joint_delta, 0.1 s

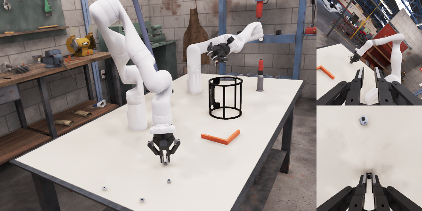R joints -62 44 -37 113 44 38 120, 383 -575 33, 0 0 -100, -84 -55 0, 10. L joints -29 76 -90 126 38 -8 -4, 375 -79 343, -1 -100 -3, -72 -2 70, 25. Camera 917 -1345 588, -54 77 -34, 83 55 -8

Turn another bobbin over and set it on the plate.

R499500500500500500501490 L533499516496492459501500
